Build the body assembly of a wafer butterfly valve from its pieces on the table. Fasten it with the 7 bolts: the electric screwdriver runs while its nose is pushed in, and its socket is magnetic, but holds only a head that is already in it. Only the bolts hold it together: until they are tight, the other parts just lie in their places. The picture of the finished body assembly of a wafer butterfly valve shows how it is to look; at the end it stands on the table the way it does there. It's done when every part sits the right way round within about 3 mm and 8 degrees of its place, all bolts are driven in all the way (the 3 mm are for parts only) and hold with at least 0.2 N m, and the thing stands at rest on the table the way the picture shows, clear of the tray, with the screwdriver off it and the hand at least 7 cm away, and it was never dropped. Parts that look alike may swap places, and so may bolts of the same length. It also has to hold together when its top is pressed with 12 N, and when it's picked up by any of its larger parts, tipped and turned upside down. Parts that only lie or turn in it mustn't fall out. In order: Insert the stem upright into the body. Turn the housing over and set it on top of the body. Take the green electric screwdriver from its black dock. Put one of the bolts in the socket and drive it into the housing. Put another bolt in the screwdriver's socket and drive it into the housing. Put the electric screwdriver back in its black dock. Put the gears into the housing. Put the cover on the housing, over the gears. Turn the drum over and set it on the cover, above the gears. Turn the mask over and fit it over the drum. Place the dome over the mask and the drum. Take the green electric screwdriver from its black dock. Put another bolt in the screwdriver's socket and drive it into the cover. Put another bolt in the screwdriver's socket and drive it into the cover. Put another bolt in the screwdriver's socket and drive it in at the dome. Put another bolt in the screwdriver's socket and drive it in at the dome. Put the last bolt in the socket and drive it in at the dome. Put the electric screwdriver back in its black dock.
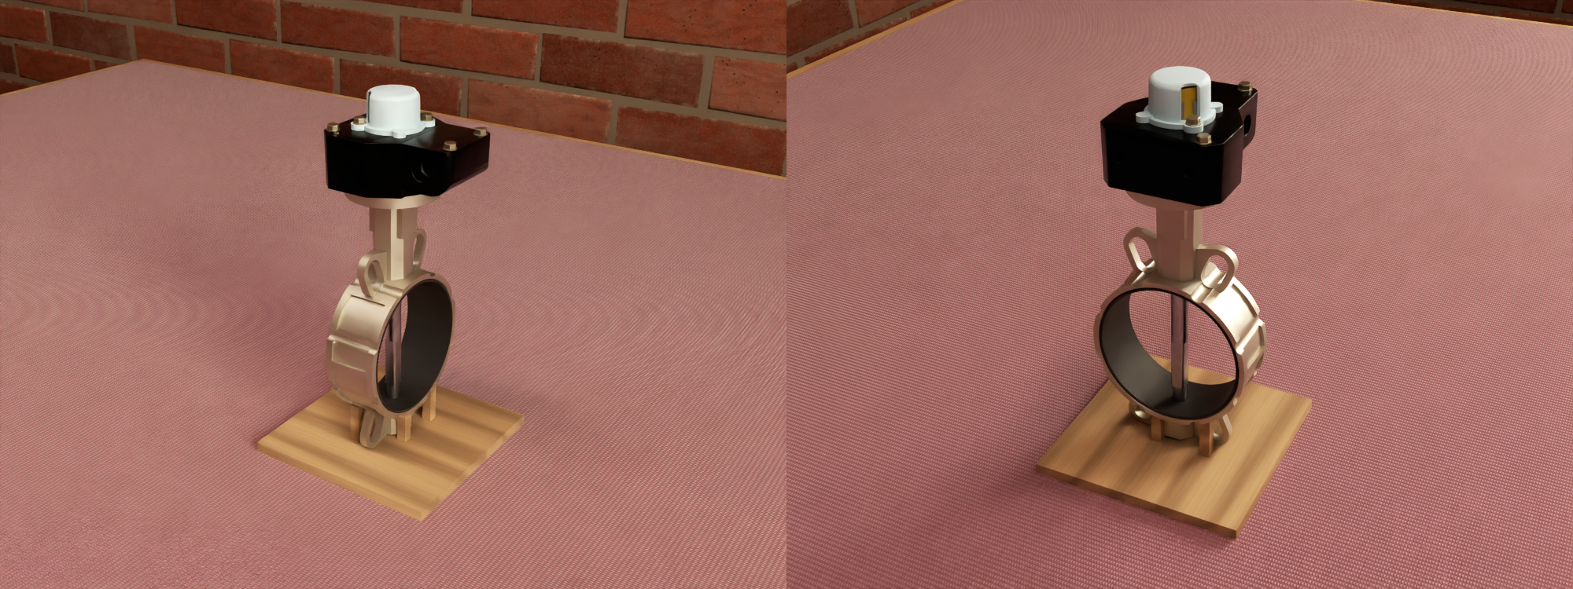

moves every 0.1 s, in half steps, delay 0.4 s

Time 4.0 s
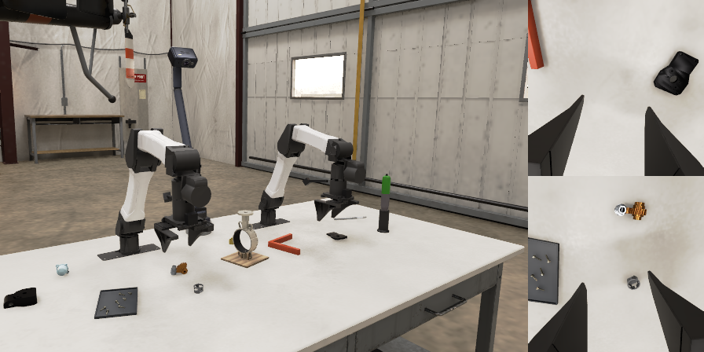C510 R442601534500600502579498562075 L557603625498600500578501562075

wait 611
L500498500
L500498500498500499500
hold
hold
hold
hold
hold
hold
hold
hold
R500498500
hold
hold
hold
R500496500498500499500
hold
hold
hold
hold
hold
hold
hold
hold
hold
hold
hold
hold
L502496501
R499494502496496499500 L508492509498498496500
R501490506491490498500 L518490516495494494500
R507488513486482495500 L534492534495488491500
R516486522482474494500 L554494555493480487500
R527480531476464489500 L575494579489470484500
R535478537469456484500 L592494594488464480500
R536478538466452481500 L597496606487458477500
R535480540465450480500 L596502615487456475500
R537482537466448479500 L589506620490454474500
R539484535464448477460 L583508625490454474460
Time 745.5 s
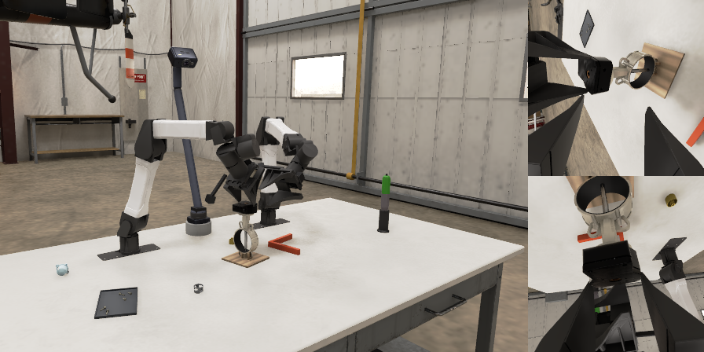C510 R489580589544574551423502564058 L501580603451558435543581540075

hold
hold
hold
hold
hold
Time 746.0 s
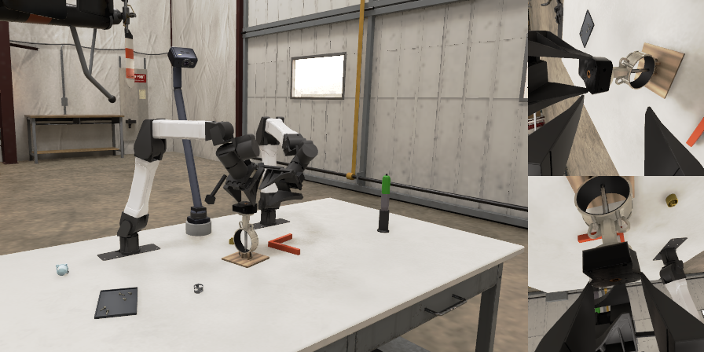C510 R489580589544574551423502564058 L501580603451558435543581540075

R492502497
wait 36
R494502498
R497496498498502499500
R500492500500500497514
R500490500500500497509
hold
R500492500501500498500
hold
hold
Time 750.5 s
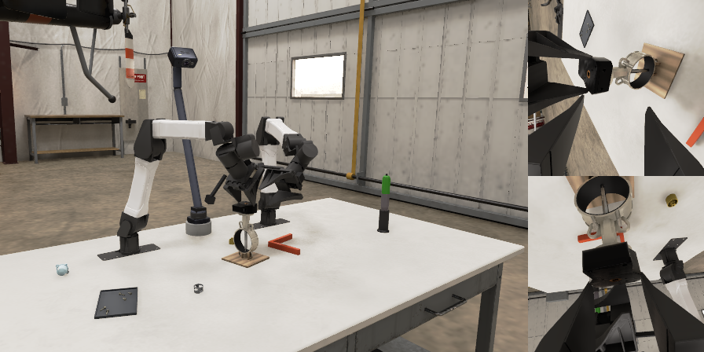C510 R489580589544574551423502564064 L501580603451558435543581540075

hold
R500492503
hold
hold
hold
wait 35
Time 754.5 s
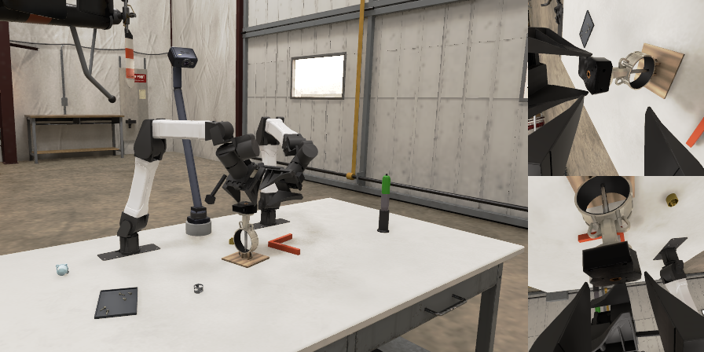C510 R489580589545574551423502564067 L501580603451558435543581540075

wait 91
R499494502 L504496498498500499500
R498496499503498500500 L516486502495498491500
R496488495504498501500 L531486506492496481500
R495476491 L543488513492496471500
R482448491502496497500 L561492522492494458500
R465422496501496493500 L577492532493494447500
R434430510497492498500 L586494542495494438500
R404452529494490505500 L592498551499496433500
R385476550491484505500 L595500561503498431500
R384504564488482503472 L597502568508500431464
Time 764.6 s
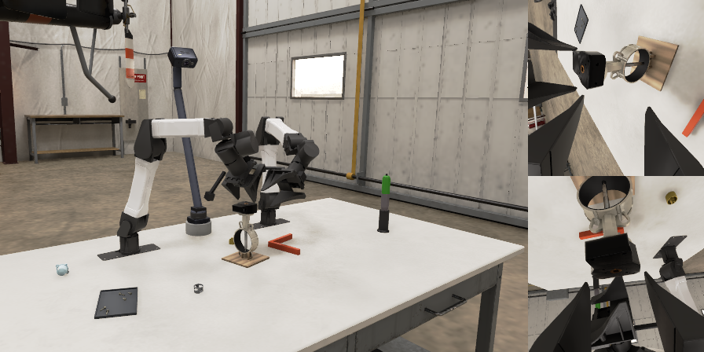C510 R489576587546573550423504564067 L505581605457561434549577540075

R395546576485480503500 L596500575514502430500
R423584582484478505500 L597498581517502429500
R453608580482478501500 L594494591520504432500
R475618574480478497500 L591490598524506433500
R496626570481480495500 L587486606528506435500
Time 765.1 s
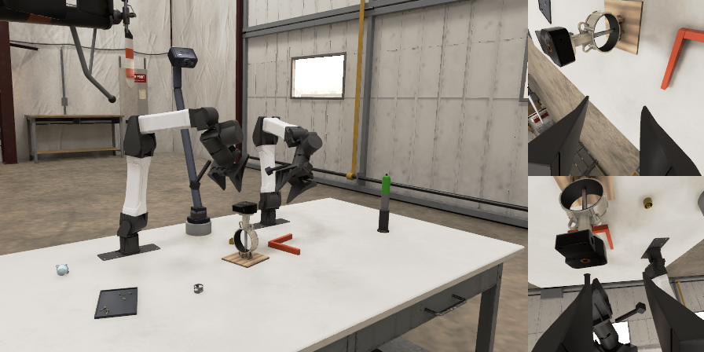C510 R474570593542575551420504560052 L518582613480572433570558542053

R510632569481482492500 L585480609531508438500
R535630565483486489500 L578478609533508442500
R561628562484488488500 L571478604532510449500
R577614560487492487500 L556478587528508458500
R585604556490496487500 L541482568523508467500
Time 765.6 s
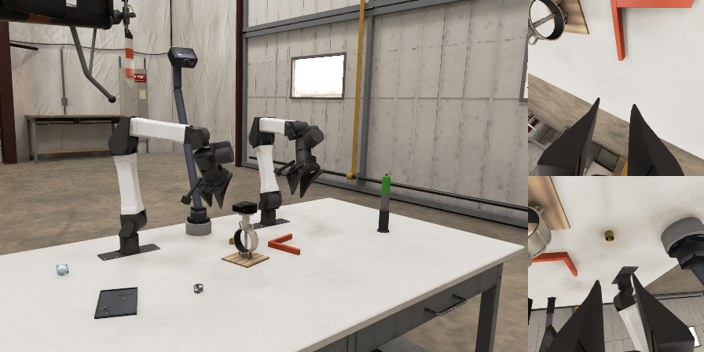C510 R462591610527581552410501545039 L532582626505581442585528545039

R574584545 L527484546
R554558532495502491500 L518484529
R538534517
R524520506498504493500
hold
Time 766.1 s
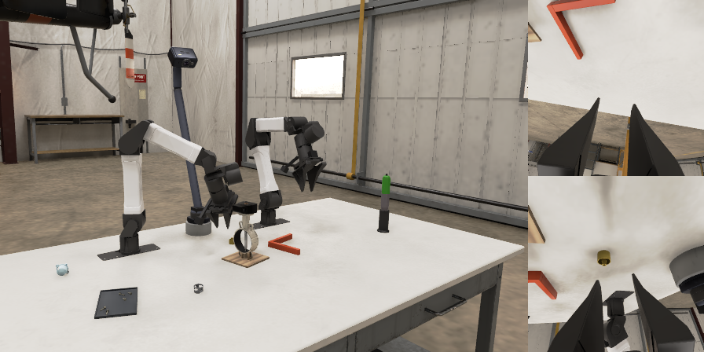C510 R468612622522584549406505535039 L542581640523586454589501545039

hold
R501514498
hold
hold
hold
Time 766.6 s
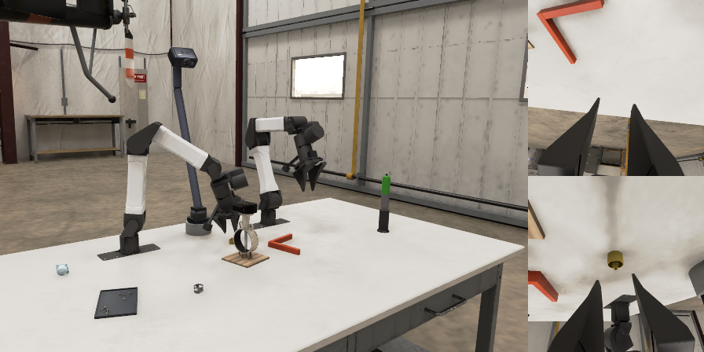C510 R474616625526583548407510535039 L543581642524587456590496543039

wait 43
R500512500498502503500
R506510505499500502500
R511514509499498504500
R510528513500496510500
R511540516497496513500
R512542520497494513500
R508538519499494512500
R508526516
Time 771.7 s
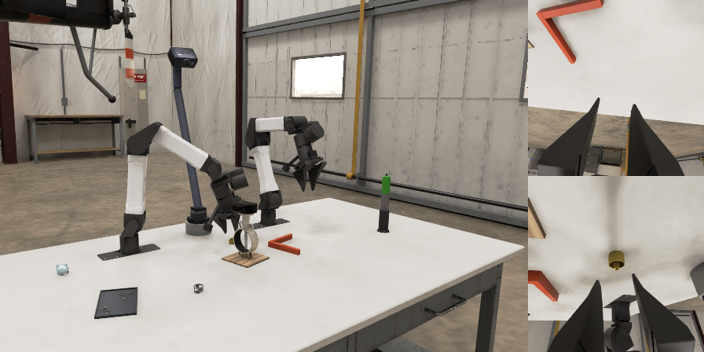C510 R474616625526583548407510534039 L543581642525586456590496543039

R509514512
hold
R511500509
hold
hold
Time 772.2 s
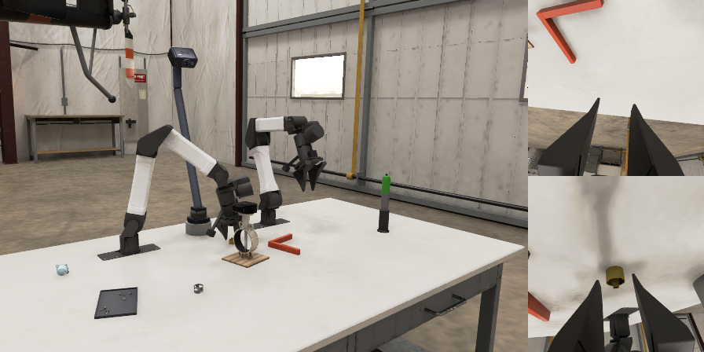C510 R474624627518586548405502532039 L543581642525586456590496543039

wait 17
R511500509
R513500510
hold
R514498511
R516498512
R515498509501498498500
hold
hold
R509500507
hold
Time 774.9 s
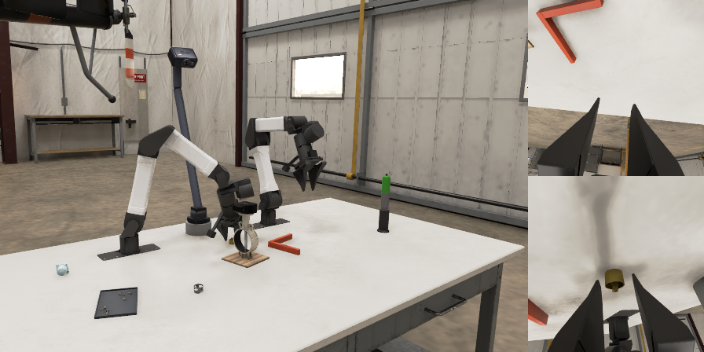C510 R474624628518586548405502532039 L543580642525586456590496543039

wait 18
R509500507500498500474
hold
hold
hold
hold
hold
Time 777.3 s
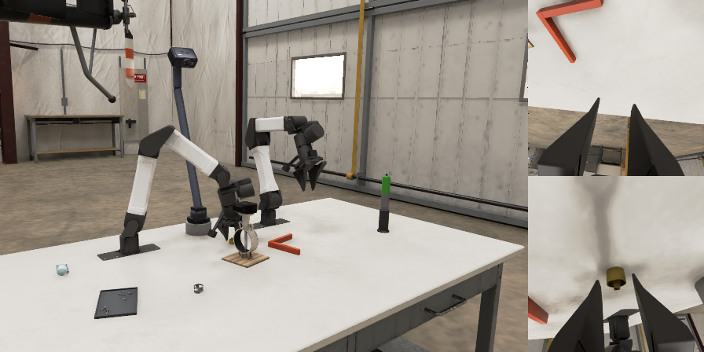C510 R475624628518586548405502532035 L543580642525586456590496543039

R508500506500498500490
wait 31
R506500505
R506486505500498497500 L496496499497500500500
R509470505502498494500 L485504491494500508500
R510452500499498492500 L470514479492496517500
R512436497497496490500 L456524468489494527500
R514416495495494484500 L441532462486488537500
R514406495494490475500 L428538456484486546500
R511416496492484468500 L419536455483482555500
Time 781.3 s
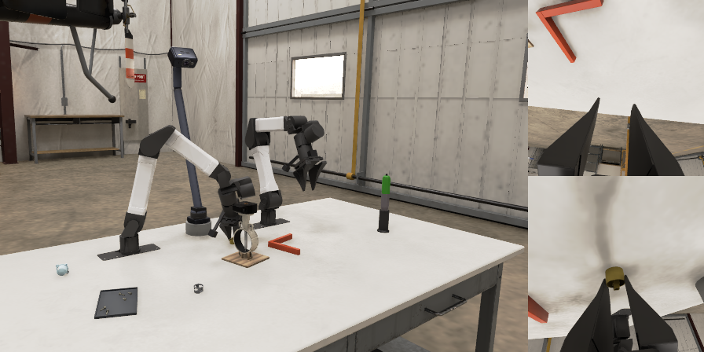C510 R475624628518586548405502532021 L543580641525586456590496543039

R508436496489478461500 L413532452485480559500
R507452498486474456500 L409524454485480562500
R507464498484472452500 L404520454485478565500
R510470497482472448500 L405516456490478565500
R520464498481472442500 L405512459491478567500
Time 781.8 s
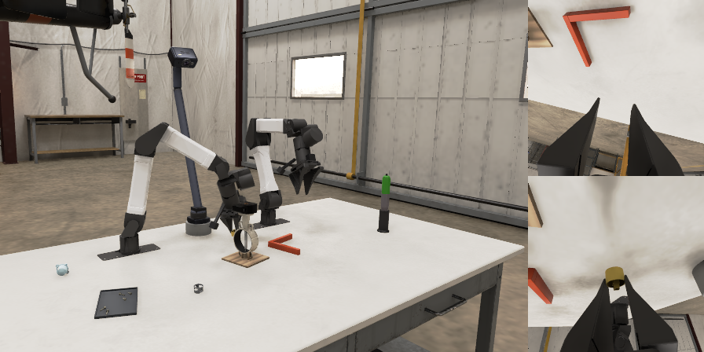C510 R477615628523585548405509530021 L535584637513587452587513547039

R528454499482472438500 L407506463494478566500
R531448499481474437500 L409502464497480569500
R530444498481474437500 L411498468500480568500
R527442498481476437500 L411494474503480568500
R521440499481476437500 L413492478506482568500
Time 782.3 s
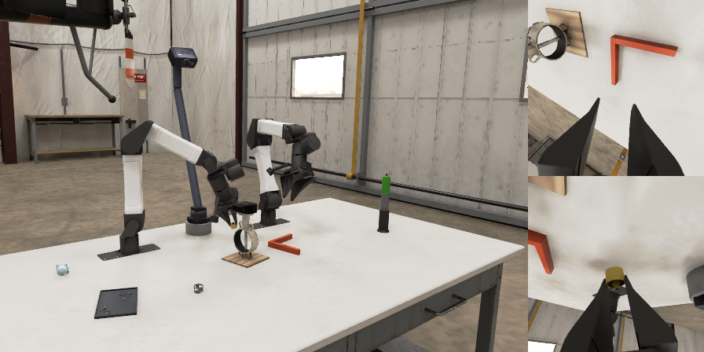C510 R476609628534582546406531515021 L522588632492584447574541554039

R518438499481478437500 L412490482508482567500
R514434501479478436500 L417488486510484569500
R512432501479480436500 L420484489514484569500
R507430501478482434500 L426482491517484569500
R504428501476484436500 L429480493518486568500
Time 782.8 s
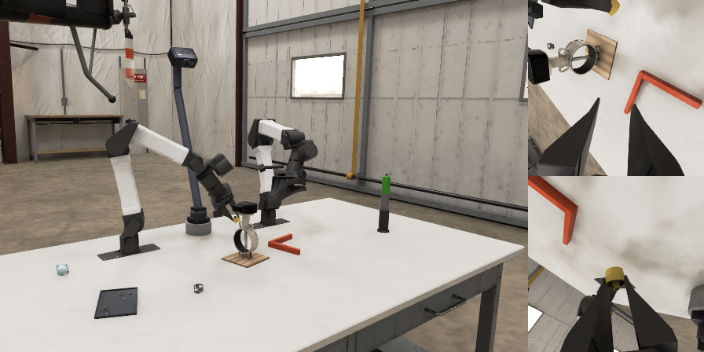C510 R478602627552573545419558500021 L508588628471578444550562560039

R501426498476486436500 L430478496521488567500
R500424497478486437500 L433478498524490567500
R496428495480488441500 L436474501525490565500
R496436495481492447500 L440472502526492564500
R497450498483494456500 L446472504527492559500
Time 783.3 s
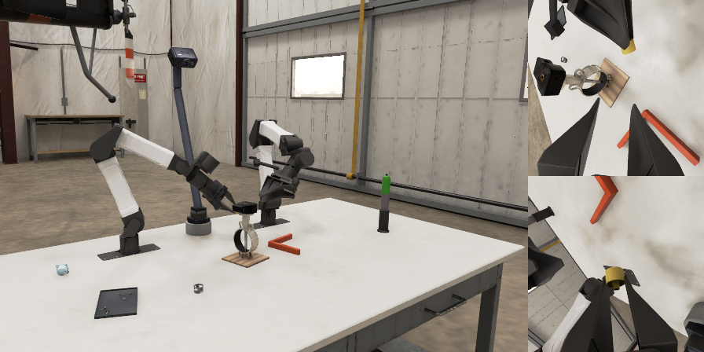C510 R478593628567559545441579485021 L497586626451569446523570568039

R497462500487496467500 L452474506527494554500
L464478505521496544500
L472484504517496534500
R498488499496500489500 L482490501512498524500
R498492499
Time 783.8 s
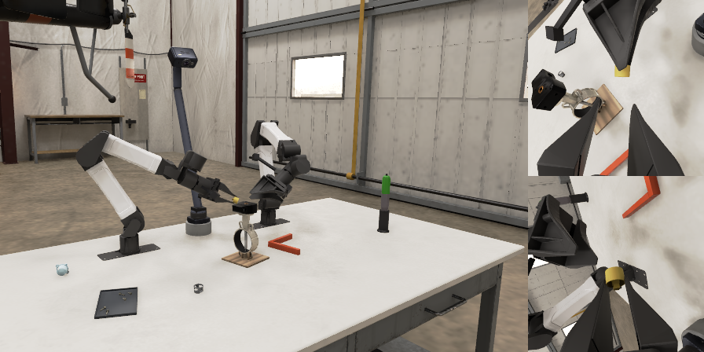C510 R476584627579542545466590474021 L487583627434557451498564577039

hold
hold
hold
hold
hold
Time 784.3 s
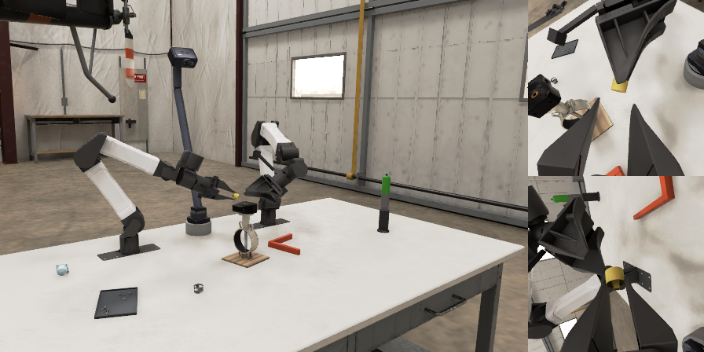C510 R476581627581538545473592471021 L483580627427550453486556582039

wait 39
L493500502
hold
hold
hold
hold
hold
hold
hold
L491498498502504504500
L488500493503508502500
L474506488508514503500
L465514483514520505500
L460514479514522505500
L463512479512520504500
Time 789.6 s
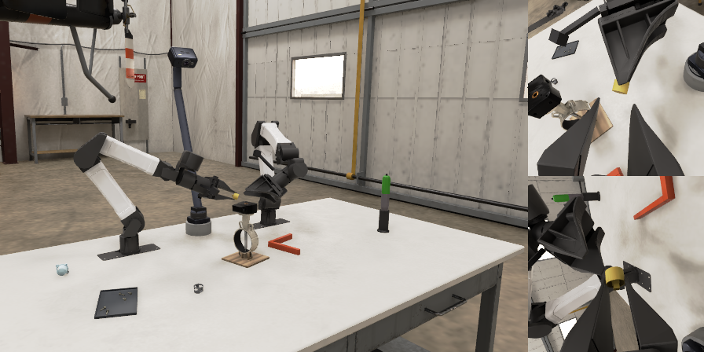C510 R476581627581538545474592470021 L483580627427550454485555582039

L474508482508514503500
L483502486504510501500
hold
L496494489
hold
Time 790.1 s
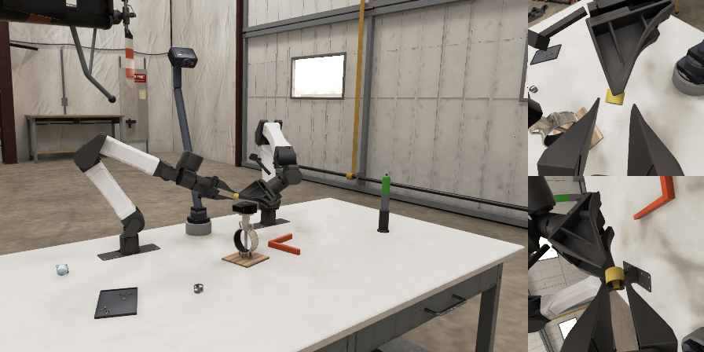C510 R476581627581538545474592470021 L477584625420551467493547588039

hold
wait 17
L498496493500500500474
hold
hold
hold
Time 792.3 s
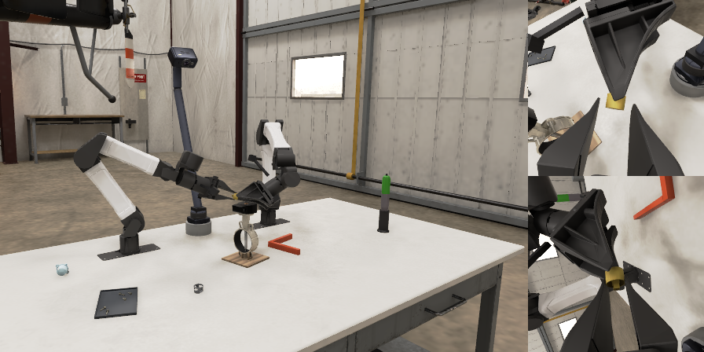C510 R476581627581538545474592470021 L476584625419551470495546589039

hold
hold
L498496493500502500490
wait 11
L498496496500500500500
R501496498500500497500 L498496499
R503496500501500498518 L500496500499500502500
hold
hold
hold
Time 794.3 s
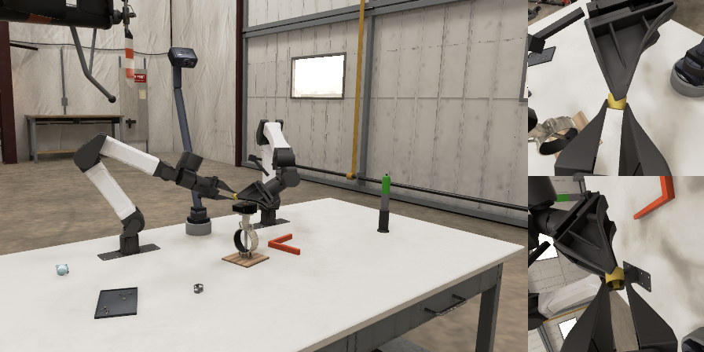C510 R476581627581538545474592470021 L476584624419551470495546589021

L499496502
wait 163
R502496501500500500500
R496502499499498502500
R488508496498498503500 L499494502
R481500485496502502500 L501494498
R474486475494506501500 L502490497
R473472464497514498500 L507488498498502503500
R476462456500522497500 L508484499496502502500
R494458449502534494500 L514484495491506498500
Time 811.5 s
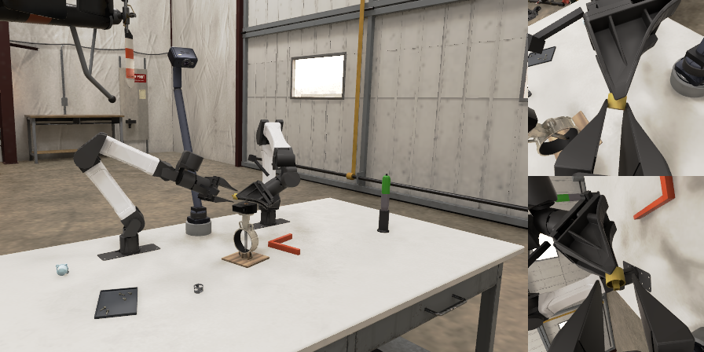C510 R476581627581538545473592471039 L476584624419551469495546589021

R510456445503544492500 L516484492485508491500
R523452437506554489500 L514484488477516484500
R527448432507560485536 L508484486468524480500
R525450428508564483500 L508486483460528477500
R522448429509566482500 L506490482457530474500
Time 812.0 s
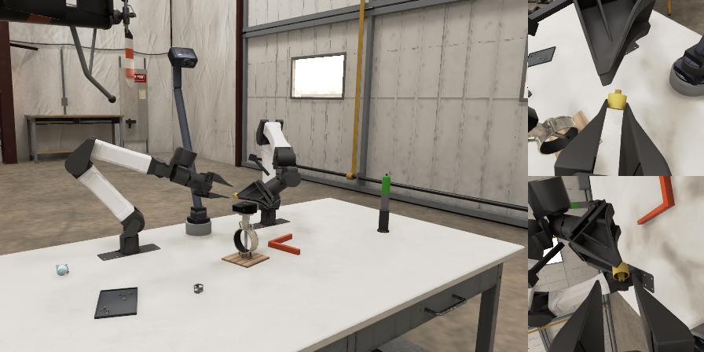C510 R473577623585535539474592472039 L477584625420551469496547588021

R516442431510566477500 L506492482454532472500
R512436433512566474500 L506492482454534472500
R503434437513566470500 L508492481452534470500
R495436438515566471500 L509492479452534470500
R488438440516566469500 L509494482452534470500
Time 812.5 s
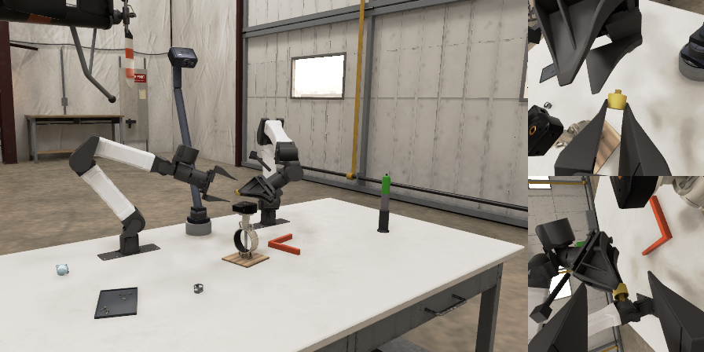C510 R476573613594533513470593480075 L478580622421552469510562578021

R481440442516566469500 L508496481452534470500
R478444447516562469500 L509496479455534470500
R477452454515556471500 L508496476455534470500
R477460464512544474500 L510496475455534470500
R482466474512534479500 L511496473453536469500
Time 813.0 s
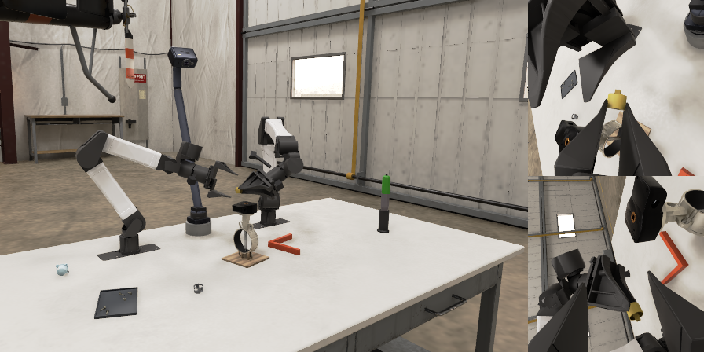C510 R476567605596523484475597492075 L479577618423554468531577556021

L511496473453536469500
L509496472453536469500
L511496470453536469500
L511496470455536470500
L512496469455536470500
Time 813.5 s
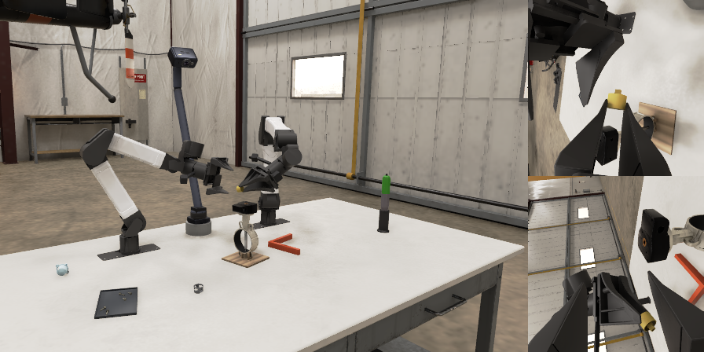C510 R473563599591515461484599501075 L481575614425557466549582528021

L513496467455536470500
L513494467455536470500
L513494467455536470500
L513492464456536468500
L514494463456536468500
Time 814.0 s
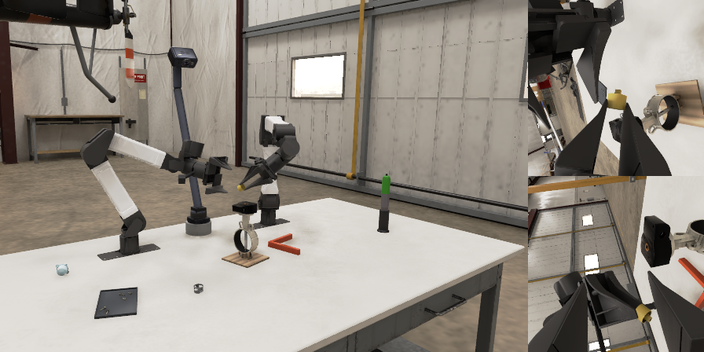C510 R472563597590514458486599503075 L482572609427558465563577496021

L512494461456536468500
L512494461456536468500
L512496459455534467500
L511496453452534468500
L511500450450534466500
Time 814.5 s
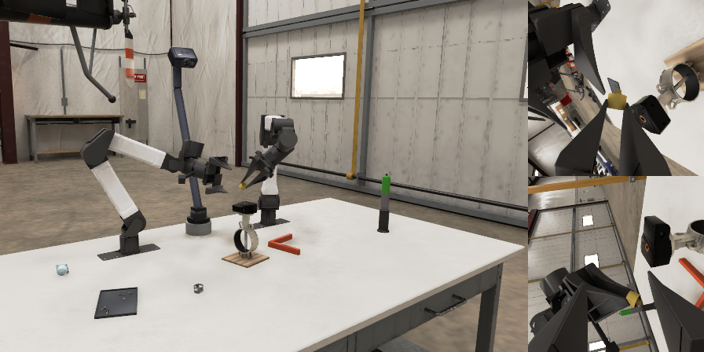C510 R472563597590514458486599503075 L484570603429559463570563466021

L511504447450536466500
L510506442449536465500
L511506437449536465500
L510502435447536467500
L509502433447536467500
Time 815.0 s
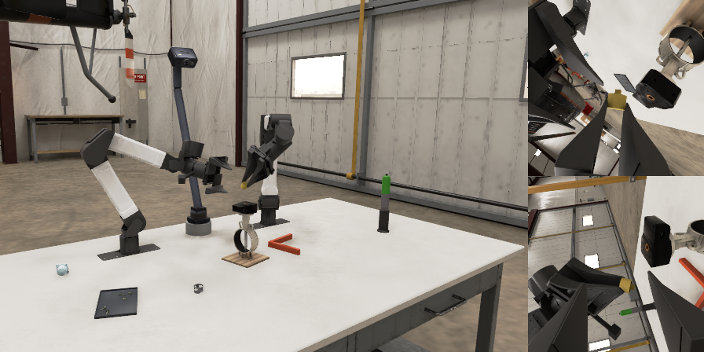C510 R472563597590514458486599503075 L485568598431561460570541441021

L509512439452534468500
L508522448458532470500
L505516461461526472500
L504506472464522477500
L502506481472516481500
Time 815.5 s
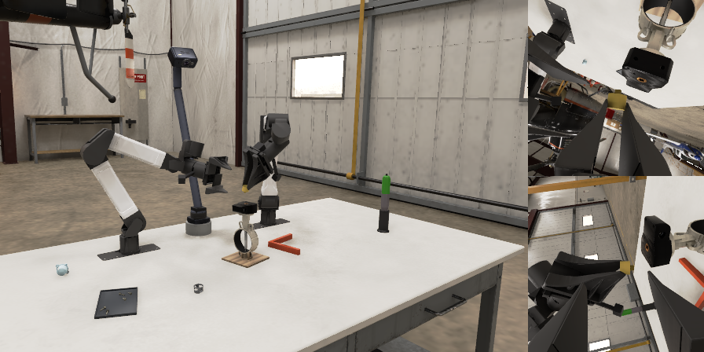C510 R472563597590514458486599503075 L486569591433561458561514422021

L502504491480510487500
hold
hold
hold
L500486500
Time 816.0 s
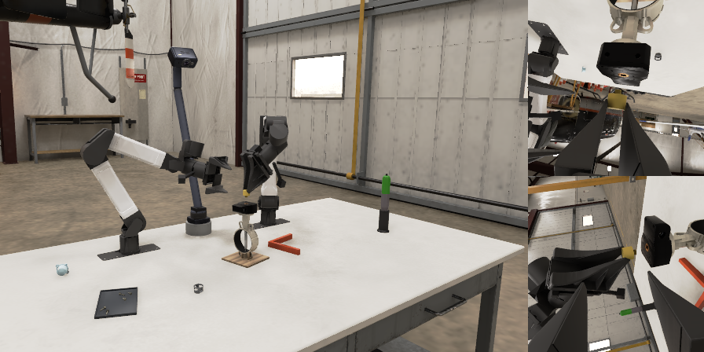C510 R472563597590514458486599503075 L486571586434561456551493414021

hold
hold
hold
hold
hold
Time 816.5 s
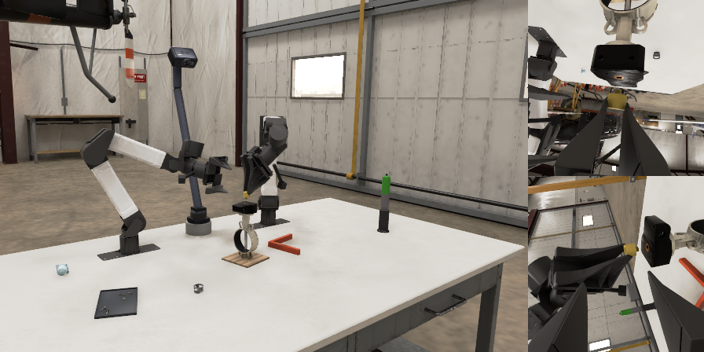C510 R472563597590514458486599503075 L487571585435561455550490414021

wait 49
L499490502
L499512502501502498500
L497536500512502501500
L496546502514502501500
L495554504517502501500
L496556505517500501500
L501550506517500501500
L501540506
hold
hold
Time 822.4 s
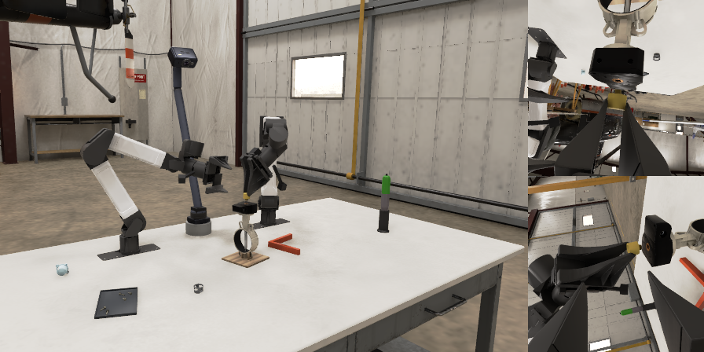C510 R472562598590513458487599503075 L486574585434562457549492413021

L498530503
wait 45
L498524503
L495510504504500501500
L492504504503502500500
L494504505
L494506508504502501500
L494508508
L495510509507500501500
L494512511
L493514512510500500500
L495516514
L493516515
hold
hold
hold
hold
hold
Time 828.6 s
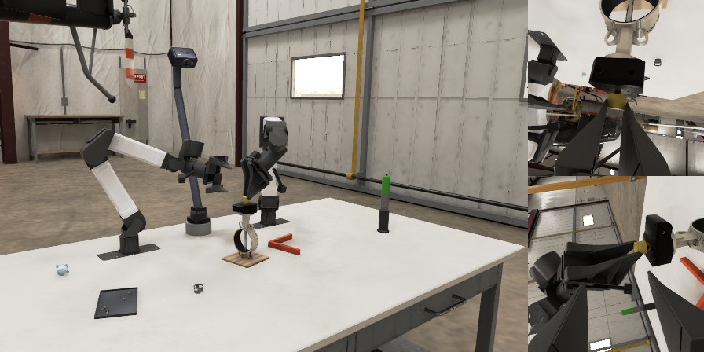C510 R472562598590513458487599503075 L486576585434563458549494413021

hold
hold
hold
hold
hold
hold
hold
hold
hold
hold
hold
hold
hold
hold
hold
hold
hold
hold
hold
hold
hold
hold
hold
hold
hold
hold
hold
hold
hold
hold
hold
hold
hold
hold
hold
hold
hold
hold
hold
hold
hold
hold
L495506514506500499500
L495498514502502501500
L493498515
hold
L492500519504502501500
L491504521506502502500
L492506524
L490508525509502502500
L489508527
L489510527512502501500
L489510527
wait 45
L492510524
L498510509507500501500
L504512495503500500500
L505512491
L506512489504498498500
L505514491
L505516491
L506518492505498496500
L506518492
L508520493
L509522492506498495500
hold
hold
L508516493504498495500
hold
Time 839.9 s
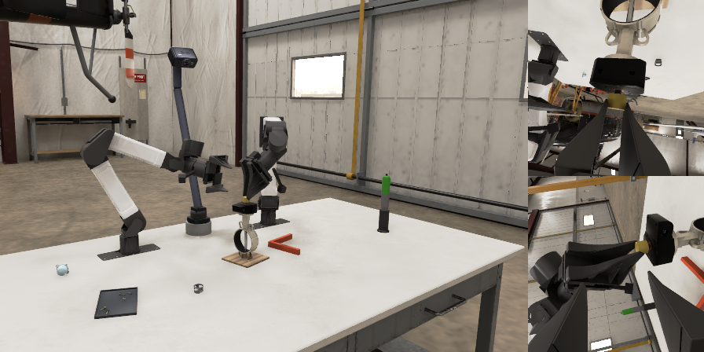C510 R472562598590513458487599503075 L487576585434563458549494413021

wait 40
L505506496
L500500500500500500514
L497496500499500502509
hold
hold
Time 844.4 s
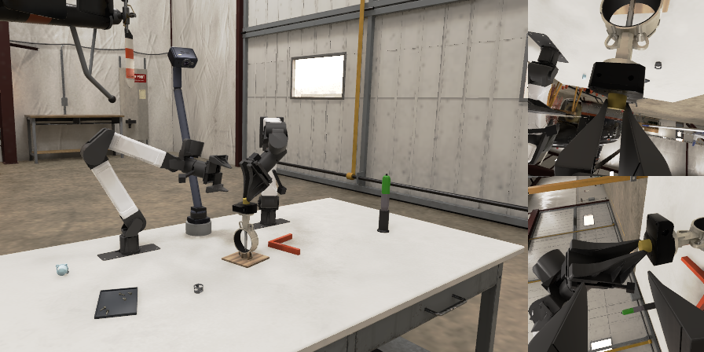C510 R473562598590513458487599503075 L487577585435564459550495413021

hold
hold
hold
hold
hold
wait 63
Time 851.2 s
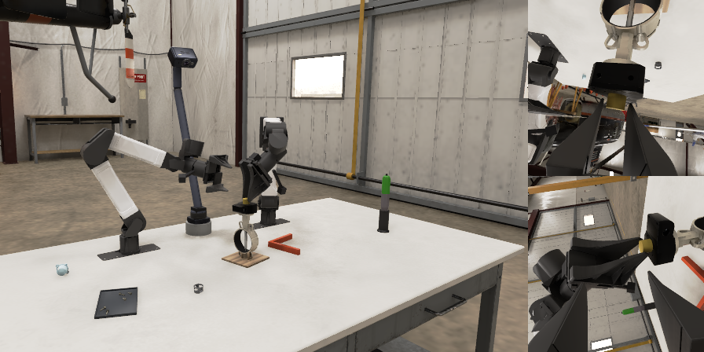C510 R473561598590513458488599504075 L487577585434563459550495413030

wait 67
L500498497500502503500
hold
L506488499502504504500
L509472505502502504500
L520440520502496501500
L528414542500488500500
L518412565502478501500
L505418585506470505500
L491420599508458509500
L483434603510450513512
L480456601514444518500
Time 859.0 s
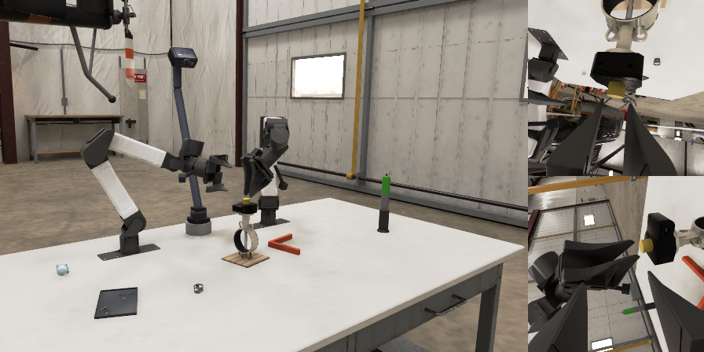C510 R473561598590513458488599504075 L489572585435563458551495414030

L479472592516442522500
R504496498499502502500 L483480581512438527500
R509498495494500508500 L488482574509438530500
R514496485491502515500 L491482567505438532500
R520492475486502525500 L492484559503440535500
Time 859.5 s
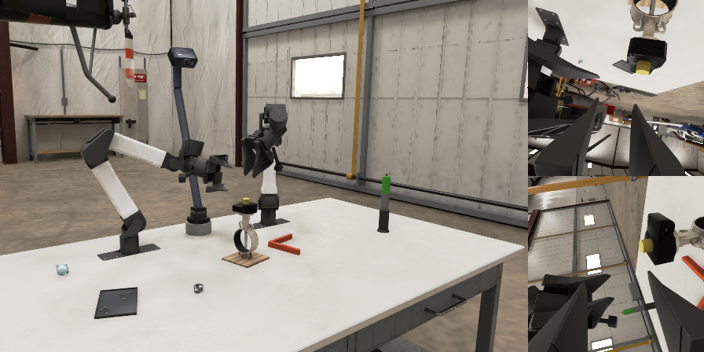C510 R473561598590513458488599504075 L488559601440561448565499424042

R523486457483506532500 L494488554501442538500
R524484443481508541500 L494494551500444543500
R522492433479508550500 L493498545500446546500
R518500428480508558500 L492500542499448547500
R512510423481506564500 L492498537496452550500
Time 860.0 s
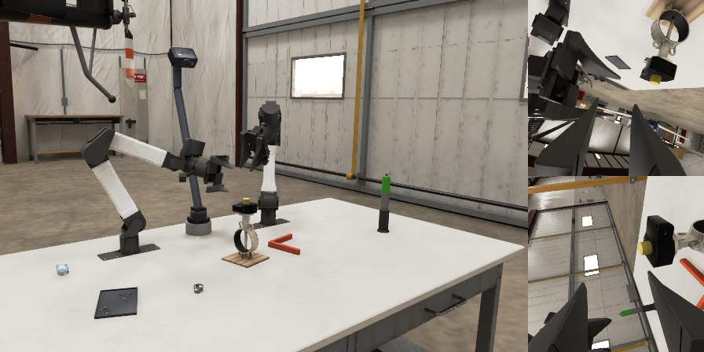C510 R473562596589515456484599502075 L485556617449556435583514446042

R503516421486506567470 L494500534495454552500
R492520415490506568500 L494500528494456554500
R484522414494506569500 L492498519493458555500
R471524417499506570500 L488494509493460558500
R460524421502506570500 L487492497492462559500
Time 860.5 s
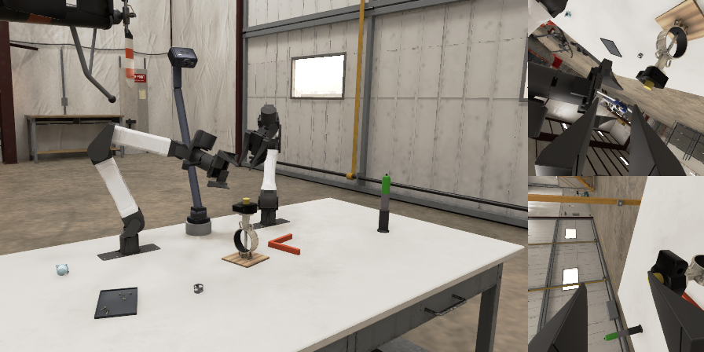C510 R477557584580528447465594497075 L483557627457546422589533470042

R450526428506506571500 L489488489491464561500
R440528431510506569500 L489486484489466563500
R434528436516508568500 L492484481489468563500
R429530438520508566500 L490482480489472563500
R437542441522508563500 L491480483489474560500
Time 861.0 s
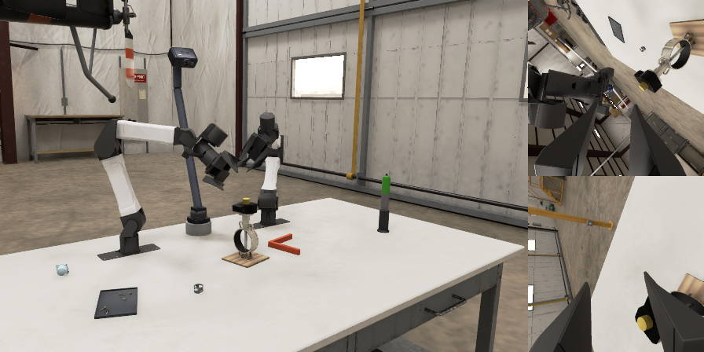C510 R475558568563549439438578498055 L481558633463533413582556486042

R449560445523508558500 L494478485488478554500
R471596442525506552500 L497478488488482544500
R494628439526506545500 L501480488491486534500
R512646433526504538500
R518656428525504532500 L503488492495492516500
